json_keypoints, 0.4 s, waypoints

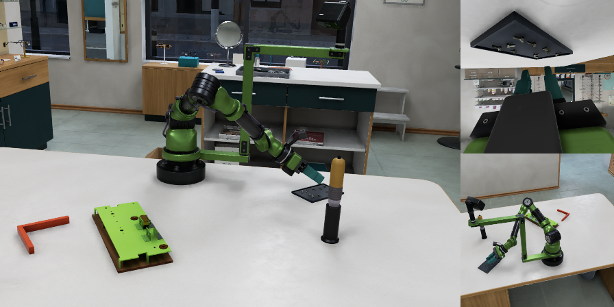R 48 468 53, -8 84 -54, -97 -18 -14, 27. Camera 1586 345 612, -95 -10 -31, -12 99 4
{"arm": {"points": [58.0, 367.2, 118.2, 71.0, 471.8, 56.3, 25.3, 463.2, 49.9]}}

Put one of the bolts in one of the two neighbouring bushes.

{"arm": {"points": [43.5, 372.3, 102.7, 51.4, 478.5, 42.6, 5.0, 471.7, 42.8]}}
